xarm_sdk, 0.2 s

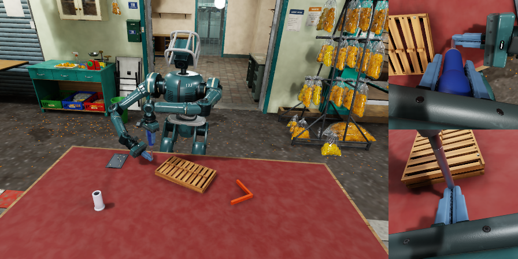R 469 -86 808, 21 89 -41, 97 -23 0, 2. L 472 -75 944, 0 0 -100, -53 -85 0, 36. Base. Camera 1544 399 1625, -87 -18 -47, -22 98 3
right.set_servo_cartesian([469.1, -86.4, 807.9, 179.6, -65.7, 77.0])
right.set_gripper_position(13)
left.set_servo_cartesian([471.5, -75.4, 943.9, -179.8, -0.2, -31.7])
left.set_gripper_position(275)
base.move(0.0, 0.0, 0.0)

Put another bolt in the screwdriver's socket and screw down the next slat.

right.set_servo_cartesian([468.6, -86.5, 806.8, 179.7, -65.5, 76.9])
right.set_gripper_position(0)
left.set_servo_cartesian([471.4, -75.5, 946.2, -179.8, -0.2, -31.7])
left.set_gripper_position(0)
